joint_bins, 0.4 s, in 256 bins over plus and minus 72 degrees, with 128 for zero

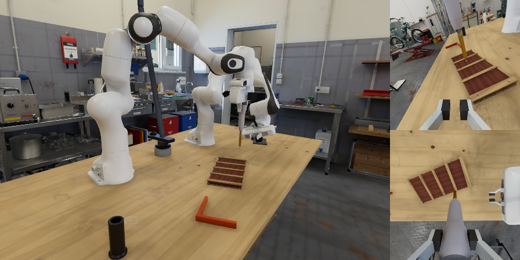R joints 26 10 25 111 -5 60 53, 442 95 310, 1 1 -100, 0 100 1, 34. L joints -74 35 63 149 69 49 4, 461 244 135, 16 -96 -25, -95 -8 -30, 14. Camera 904 -931 464, -57 79 -23, 81 59 2

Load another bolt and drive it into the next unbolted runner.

125 104 127 160 140 117 117 78 110 111 138 133 116 129 89 43
